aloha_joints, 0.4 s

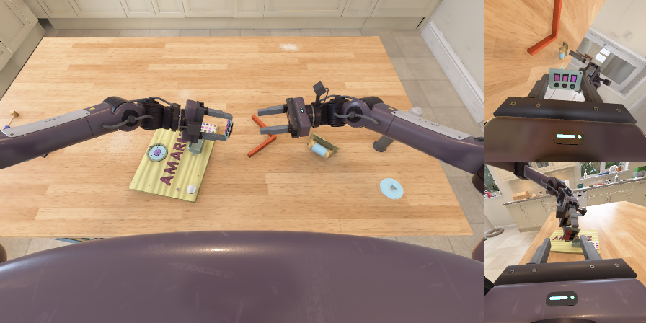R joints 57 48 -85 80 -20 57 48, 509 -60 193, -7 99 -10, 100 6 -7, 59. L joints 63 51 -93 89 -18 36 -18, 516 52 156, 8 -93 -36, 42 -30 86, 63. Torso joints 756. Base. Head 0 62. Camera 120 0 687, 47 0 -88, 0 -100 0
[1.106, 0.888, -1.623, 1.545, -0.312, 0.634, -0.310, 0.58, 1.000, 0.843, -1.479, 1.393, -0.348, 1.001, 0.837, 0.54, 0.756, 0.000, 0.000, 0.000, -0.001, 1.082]

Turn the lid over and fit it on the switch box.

[1.339, 0.831, -1.722, 1.546, -0.716, 0.365, 0.014, 0.48, 1.000, 0.843, -1.479, 1.393, -0.348, 1.001, 0.837, 0.54, 0.756, 0.000, 0.000, 0.000, 0.000, 1.080]
